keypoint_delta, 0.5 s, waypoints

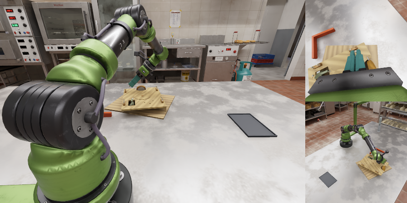R -114 236 729, -70 71 5, 13 6 99, 6. Camera 314, -1 43 90, 100 1 0

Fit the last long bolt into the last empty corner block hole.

R488504501501500504500499496
